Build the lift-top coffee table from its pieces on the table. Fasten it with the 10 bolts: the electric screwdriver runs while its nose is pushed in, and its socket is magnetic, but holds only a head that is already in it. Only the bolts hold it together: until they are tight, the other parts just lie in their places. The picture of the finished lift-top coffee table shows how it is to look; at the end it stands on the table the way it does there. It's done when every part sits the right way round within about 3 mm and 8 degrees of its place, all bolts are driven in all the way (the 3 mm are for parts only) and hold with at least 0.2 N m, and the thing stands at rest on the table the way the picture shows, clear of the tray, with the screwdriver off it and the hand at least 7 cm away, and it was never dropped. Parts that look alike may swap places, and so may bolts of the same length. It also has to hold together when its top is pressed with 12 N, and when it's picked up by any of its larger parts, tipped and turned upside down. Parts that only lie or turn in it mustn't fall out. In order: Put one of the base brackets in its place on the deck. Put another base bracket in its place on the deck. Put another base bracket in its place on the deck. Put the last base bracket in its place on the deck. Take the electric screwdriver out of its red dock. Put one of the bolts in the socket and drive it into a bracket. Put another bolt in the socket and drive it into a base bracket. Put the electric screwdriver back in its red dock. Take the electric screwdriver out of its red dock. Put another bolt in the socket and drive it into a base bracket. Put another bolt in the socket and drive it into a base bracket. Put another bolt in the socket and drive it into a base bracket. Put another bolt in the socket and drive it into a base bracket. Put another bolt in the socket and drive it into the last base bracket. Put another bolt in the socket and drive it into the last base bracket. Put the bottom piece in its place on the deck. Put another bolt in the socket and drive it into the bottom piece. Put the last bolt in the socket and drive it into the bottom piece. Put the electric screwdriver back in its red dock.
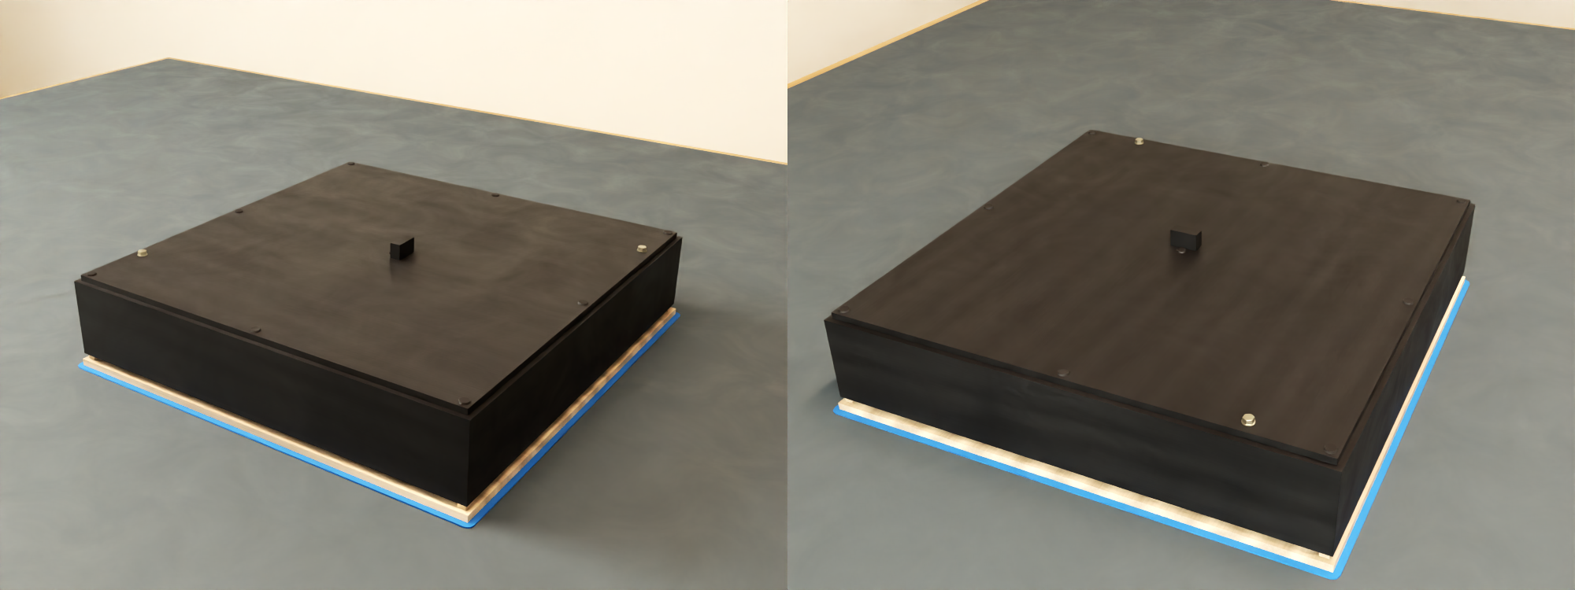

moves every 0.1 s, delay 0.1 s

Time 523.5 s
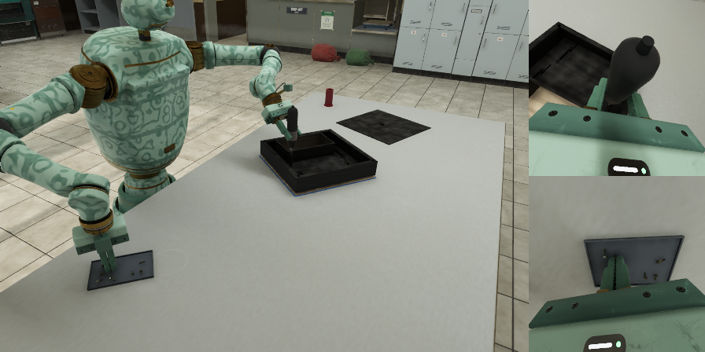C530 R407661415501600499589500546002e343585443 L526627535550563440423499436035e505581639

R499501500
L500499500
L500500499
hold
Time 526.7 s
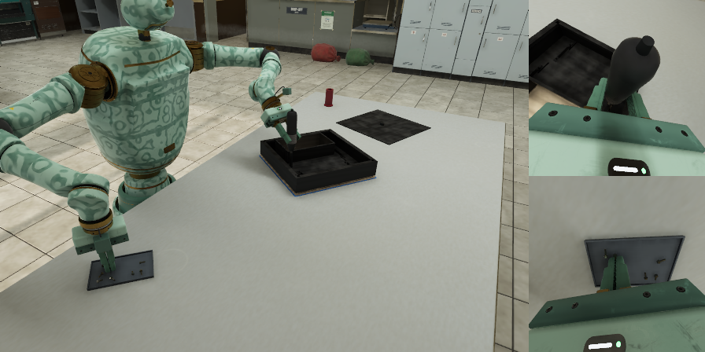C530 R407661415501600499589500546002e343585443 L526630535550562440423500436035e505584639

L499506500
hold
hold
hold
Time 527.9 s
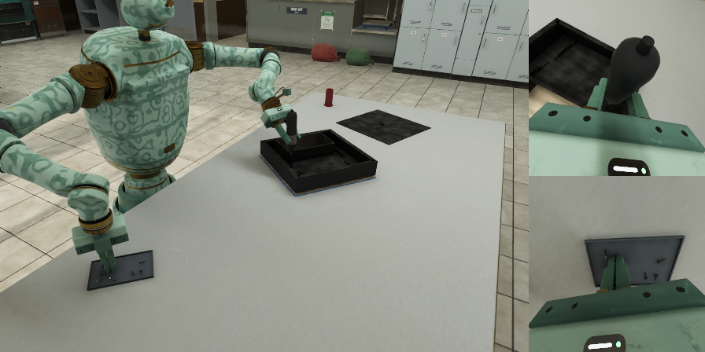C530 R407661415501600499589500546002e343585443 L526630535550562440423500436035e505584639

hold
hold
L500506501
hold
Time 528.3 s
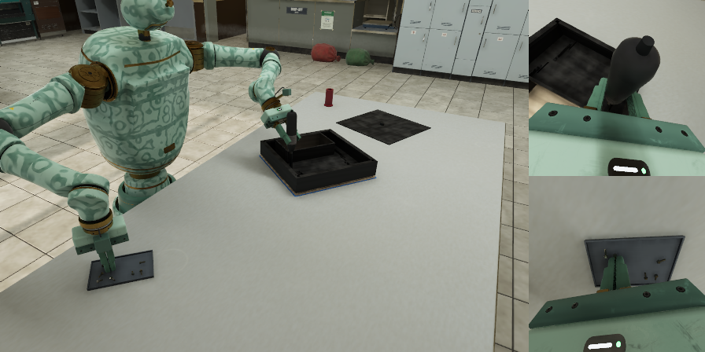C530 R407661415501600499589500546002e343585443 L526630535550562440423500436035e505584639

hold
L499506500
hold
hold
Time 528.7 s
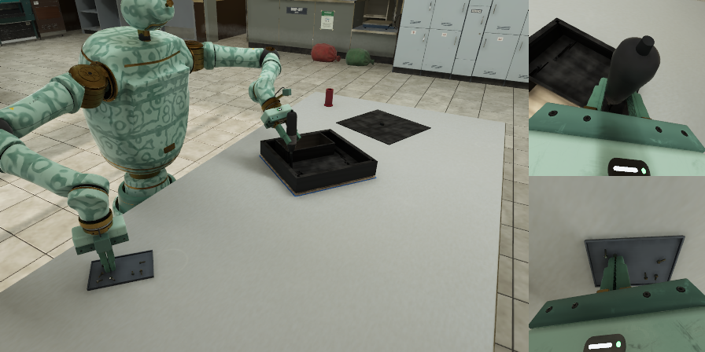C530 R407661415501600499589500546002e343585443 L526630535550562440423500436035e505584639

Le477592502
hold
hold
hold
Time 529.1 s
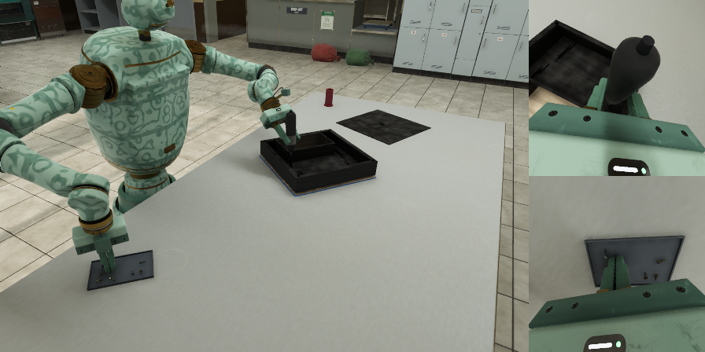C530 R407661415501600499589500546002e343585443 L526630534551563441423502436035e501602638

hold
hold
hold
hold
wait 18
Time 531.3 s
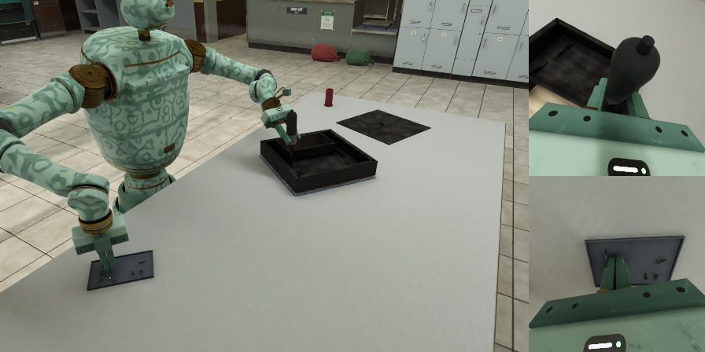C530 R407661415501600499589500546002e343585443 L526630535550562440423500436035e499607640

hold
R501499500
R501498500
hold
R500499500500500500515
R500499500500500500508
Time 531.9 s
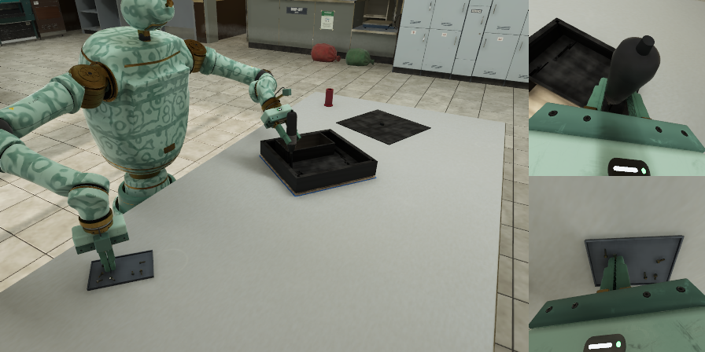C530 R407661415501600499589500546002e343585443 L526630535550562440423500436035e499607640

hold
R500500500
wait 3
R500497500
R500495501
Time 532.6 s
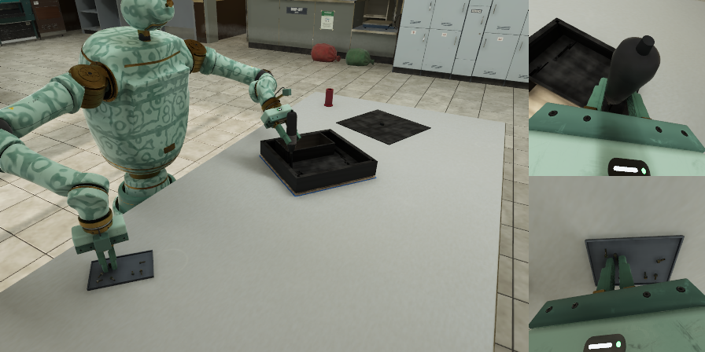C530 R407661415501600499589500546009e343584443 L526630535550562440423500436035e499607640

R501491501
R501487500
R500485499
R500487500
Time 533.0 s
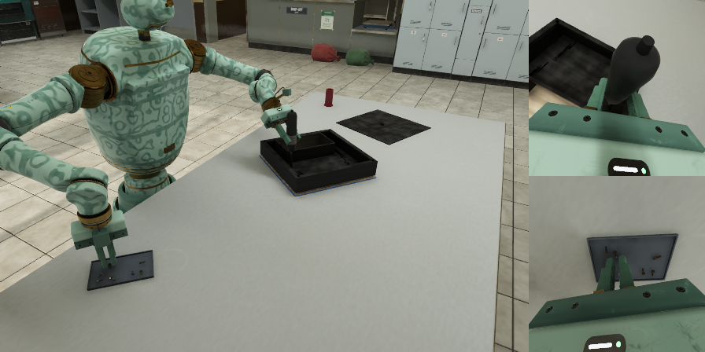C530 R407657415501600499589500546009e342583443 L526630535550562440423500436035e499607640

R501490500
R501493500
R500497500500500500500
R500499500
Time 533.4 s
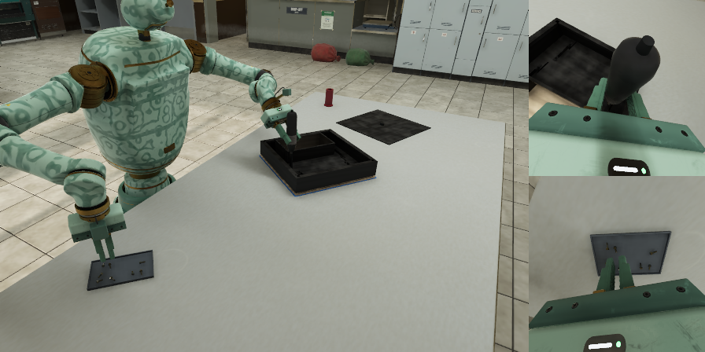C530 R407652415501600499589500546009e342582444 L526630535550562440423500436035e499607640

hold
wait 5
L500505500
L500503500
L499499500
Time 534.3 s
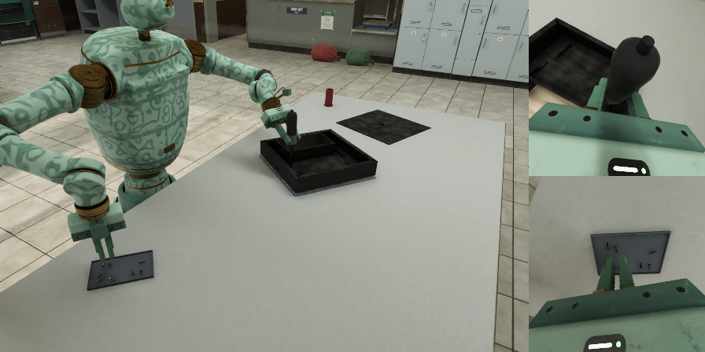C530 R407652415501600499589500546009e342582444 L526630535550562440423500436035e499607640

L499495500
L499489500
L499480501
L499471502
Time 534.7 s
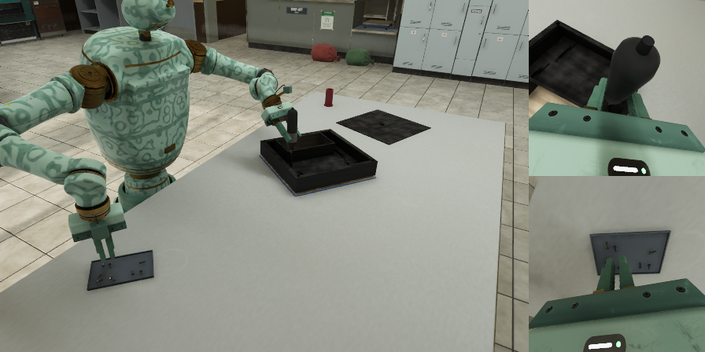C530 R407652415501600499589500546009e342582444 L526627534550563440423500436035e500606639

L500468502
L500468501
L500470501
L499476500
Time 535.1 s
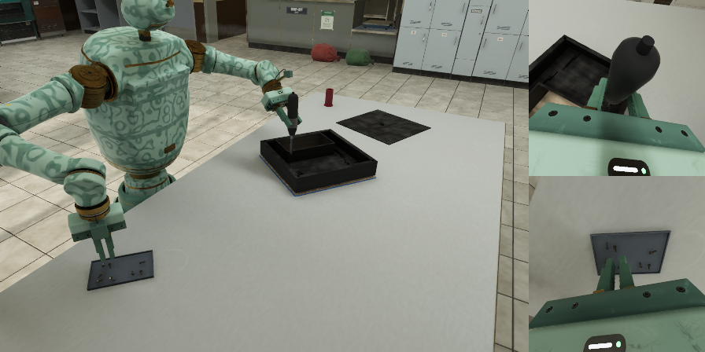C530 R407652415501600499589500546009e342582444 L526614535550563440423500436035e502599638

L499485500
L500492500
hold
hold
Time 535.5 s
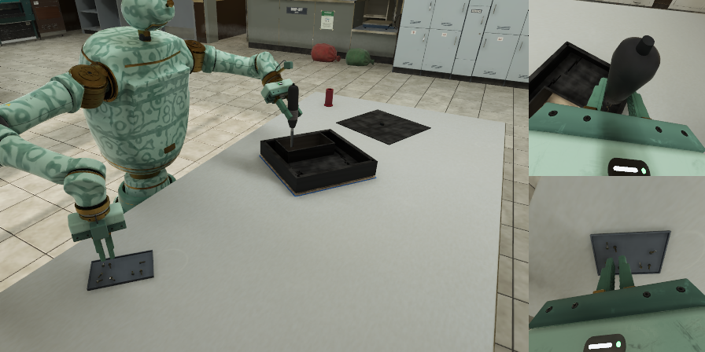C530 R407652415501600499589500546009e342582444 L526608535550563440423500436035e503596637

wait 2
B500501502
B501507512
B502518529
B502527544
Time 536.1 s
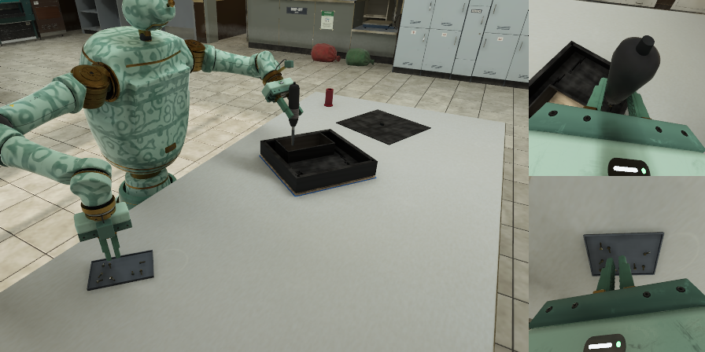C530 R413652417501600499588499548009e344582444 L528608540552563442425500434035e503596640

B502532553
B502533553
B502527544
B501518530
